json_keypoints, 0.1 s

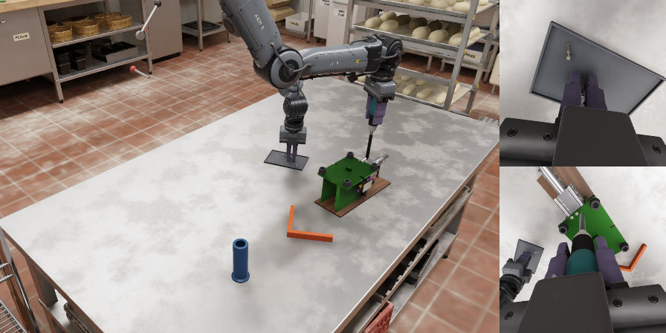R 516 -10 1039, 0 0 -100, 19 -98 0, 34. L 312 203 775, 0 0 -100, -98 18 0, 10. Base. Camera 51 -1183 1616, 6 84 -53, 100 -7 1
{"right": {"points": [517.0, -10.0, 1158.5, 511.2, 16.4, 1038.5, 521.6, -36.5, 1038.5]}, "left": {"points": [312.3, 202.5, 895.0, 297.3, 205.5, 775.1, 326.4, 200.0, 775.0]}, "base": [0.0, 0.0, 0.000]}

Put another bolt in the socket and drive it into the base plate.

{"right": {"points": [516.8, -10.0, 1154.7, 512.0, 11.8, 1034.7, 520.7, -32.0, 1034.7]}, "left": {"points": [312.3, 202.1, 894.3, 297.2, 205.1, 774.4, 326.5, 199.7, 774.3]}, "base": [-0.1, -0.1, 0.000]}
